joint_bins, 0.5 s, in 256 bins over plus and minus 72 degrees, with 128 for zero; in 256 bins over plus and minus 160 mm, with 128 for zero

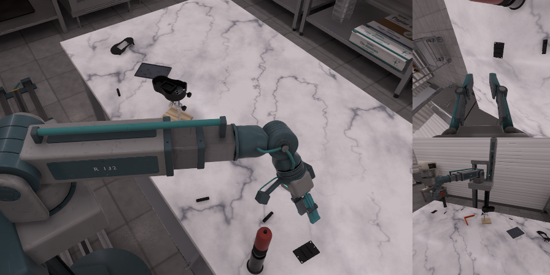R joints 28 88 49 49 -25 -66 -18, 576 -377 211, 15 -51 -85, 11 86 -50, 33. Torso joints 691. Base. Camera 141 -568 972, 36 54 -76, 83 -56 0

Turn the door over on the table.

122 122 137 137 101 124 80 87 128 128 128 128
